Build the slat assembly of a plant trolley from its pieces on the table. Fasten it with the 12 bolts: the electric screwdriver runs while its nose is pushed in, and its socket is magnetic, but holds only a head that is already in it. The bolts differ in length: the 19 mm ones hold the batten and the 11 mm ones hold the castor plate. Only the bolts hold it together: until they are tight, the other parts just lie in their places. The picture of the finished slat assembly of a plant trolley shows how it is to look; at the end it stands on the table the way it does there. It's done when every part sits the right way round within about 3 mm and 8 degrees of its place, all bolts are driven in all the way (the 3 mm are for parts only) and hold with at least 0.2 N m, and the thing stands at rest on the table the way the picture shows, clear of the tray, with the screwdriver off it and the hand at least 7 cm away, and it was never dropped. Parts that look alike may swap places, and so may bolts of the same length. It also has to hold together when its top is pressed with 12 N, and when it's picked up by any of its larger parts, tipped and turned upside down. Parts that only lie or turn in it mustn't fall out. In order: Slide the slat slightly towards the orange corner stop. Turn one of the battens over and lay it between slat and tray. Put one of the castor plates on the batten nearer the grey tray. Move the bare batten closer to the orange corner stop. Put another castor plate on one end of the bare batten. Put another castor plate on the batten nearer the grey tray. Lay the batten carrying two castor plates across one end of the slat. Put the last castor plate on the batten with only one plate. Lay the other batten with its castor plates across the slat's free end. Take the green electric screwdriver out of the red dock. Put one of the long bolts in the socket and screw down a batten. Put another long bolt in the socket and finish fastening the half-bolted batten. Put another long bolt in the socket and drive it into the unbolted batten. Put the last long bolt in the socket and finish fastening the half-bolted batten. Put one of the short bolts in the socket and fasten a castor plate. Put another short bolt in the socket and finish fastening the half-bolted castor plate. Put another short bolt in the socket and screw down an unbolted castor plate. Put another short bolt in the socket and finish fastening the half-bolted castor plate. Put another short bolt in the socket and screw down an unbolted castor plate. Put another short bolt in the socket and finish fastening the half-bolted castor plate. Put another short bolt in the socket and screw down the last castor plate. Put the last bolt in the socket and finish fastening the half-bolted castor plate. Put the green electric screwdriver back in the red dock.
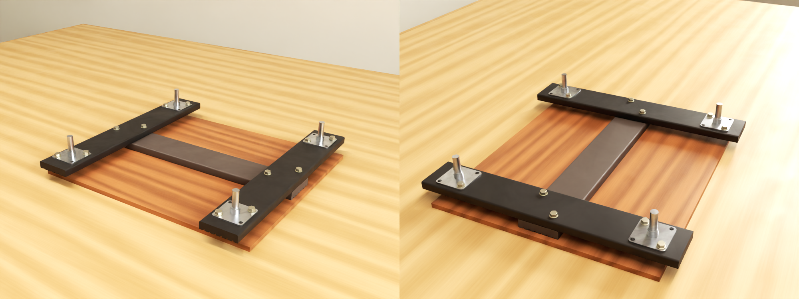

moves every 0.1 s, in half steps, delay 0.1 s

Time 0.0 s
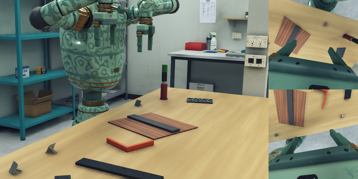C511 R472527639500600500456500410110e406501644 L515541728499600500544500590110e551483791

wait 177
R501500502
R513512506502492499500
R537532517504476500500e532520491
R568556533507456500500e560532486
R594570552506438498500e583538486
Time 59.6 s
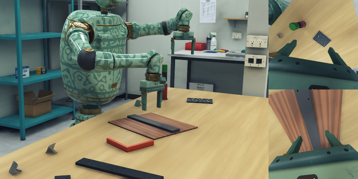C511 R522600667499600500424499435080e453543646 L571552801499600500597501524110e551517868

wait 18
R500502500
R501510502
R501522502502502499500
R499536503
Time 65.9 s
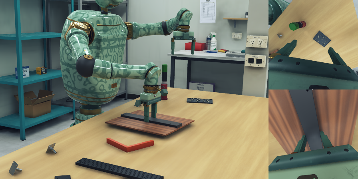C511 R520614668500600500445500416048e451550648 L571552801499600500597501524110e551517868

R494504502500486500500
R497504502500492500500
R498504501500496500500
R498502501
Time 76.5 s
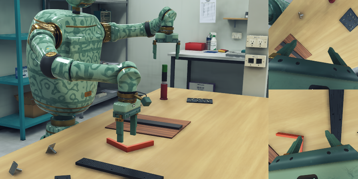C511 R495600560500600500452500412080e427541587 L541552740499600500597501524110e521517807

B500453499
B500461500
B500468500
B500477500
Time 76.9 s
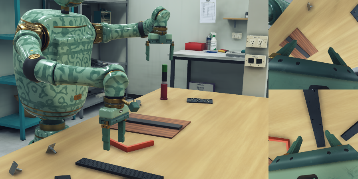C511 R486600542500600500452500412080e418541569 L532552722499600500597501524110e512517790

B500485500
hold
hold
hold
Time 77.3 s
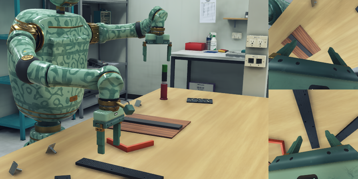C511 R483600536500600500452500412080e415541563 L529552716499600500597501524110e509517783

hold
hold
hold
hold
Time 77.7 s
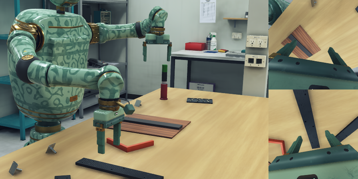C511 R483600537500600500452500412080e415541563 L529552716499600500597501524110e509517784

hold
hold
hold
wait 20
R501506502
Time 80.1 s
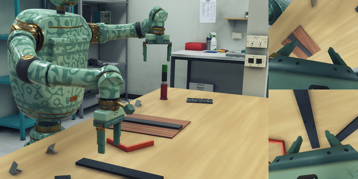C511 R483600537500600500452500412080e415541563 L529552716499600500597501524110e509517784

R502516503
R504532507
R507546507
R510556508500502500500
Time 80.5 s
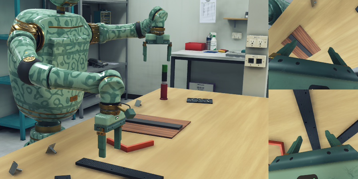C511 R484605538500600500452500412080e416543564 L529552716499600500597501524110e509517784

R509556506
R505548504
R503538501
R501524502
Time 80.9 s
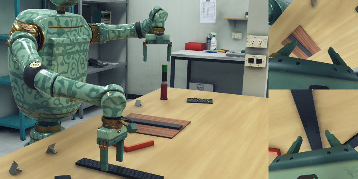C511 R485615538499600500452500412080e419548567 L529552716499600500597501524110e509517784

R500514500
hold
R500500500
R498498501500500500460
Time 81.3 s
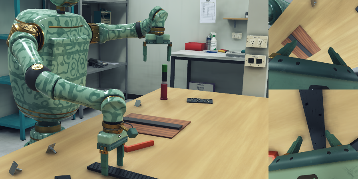C511 R485619539500600500452500412080e421549568 L529552716499600500597501524110e509517784

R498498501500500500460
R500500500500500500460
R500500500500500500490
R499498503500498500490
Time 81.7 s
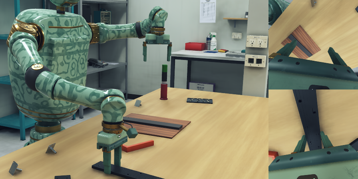C511 R485619538500600500451500413048e421549568 L529552716499600500597501524110e509517784

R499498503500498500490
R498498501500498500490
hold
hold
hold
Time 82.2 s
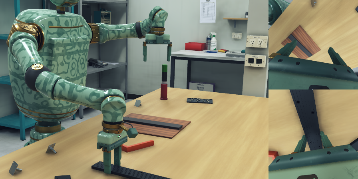C511 R485619538500600500452500412047e420549568 L529552716499600500597501524110e509517784

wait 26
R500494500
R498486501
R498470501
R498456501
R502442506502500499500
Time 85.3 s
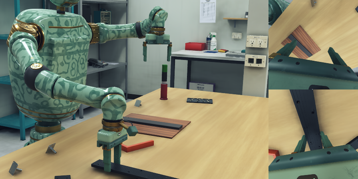C511 R485616539499600500452500412047e420548567 L529552716499600500597501524110e509517784

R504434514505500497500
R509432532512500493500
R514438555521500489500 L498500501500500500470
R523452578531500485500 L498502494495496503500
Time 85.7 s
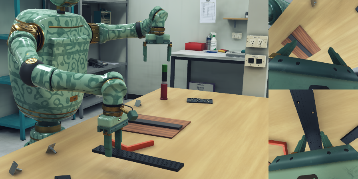C511 R486605541501600502452502412047e417544564 L529552716499600500597501524110e509517784

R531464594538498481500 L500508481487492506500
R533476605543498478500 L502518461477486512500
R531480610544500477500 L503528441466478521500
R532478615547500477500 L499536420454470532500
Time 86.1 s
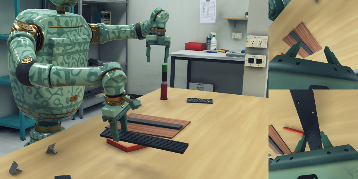C511 R492596560514595528455531416047e414545564 L529554712495599491596508529080e509520783

R535474615547498477500 L498540407446466539500
R535474615546498476500 L500540398443464545500
R533474616546500476500 L503536396444466550500
R532472615546500476500 L504534398446468553500
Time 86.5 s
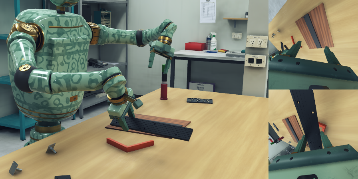C511 R499591583527578556463562431047e412551565 L529562694475586455580544540080e510530782

R534470611546500476500 L505534400448472556500
R533470609546500476500 L505536400449476558500
R533474609546500476500 L508536400451478561500
R531474610546500476500 L507532406455482559500e480612420
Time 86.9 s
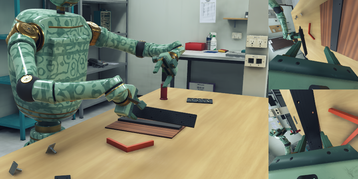C511 R506586606538552577476586455047e413560571 L531569673460551424547583530080e510546774

R530472608546500476500e514558553 L502530413458488557500e466618405
R528472598543500478500 L493524422465492546500e461600404
R524474584537500479500 L488516428475494532500e463572415
R517480565528502485500 L483508440486496518500e470550434
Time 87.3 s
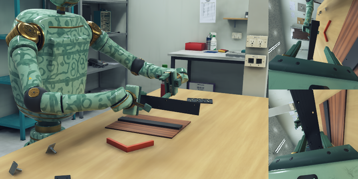C511 R512581628543518588491598484047e416572581 L532576655455509411508599506080e505567756

R512486545520502490500 L480504453e477534453
R506490525510500494500 L481500467
L486498478500500500500e487514480
R499498503 L493498488
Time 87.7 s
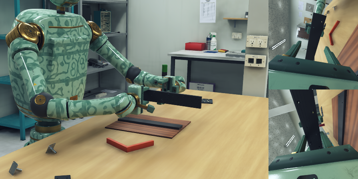C511 R515578638544501590499600500047e418578589 L528577645456500410500600500080e500575745

hold
hold
hold
hold
hold
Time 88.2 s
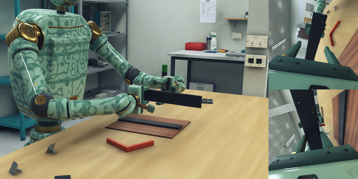C511 R516578638544501590499600500047e419578589 L527577643456500410500600500080e499576743

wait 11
L497498499
L497500495
L493500488501500502500
L487500480
L484498475
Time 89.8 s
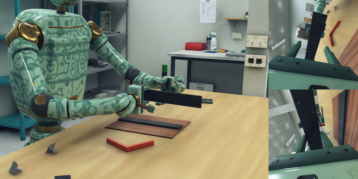C511 R516578638544501590499600499047e419578589 L527577642456500410499600500080e499576743

L482500471498500501500
L484500470
L487500475
L489498483
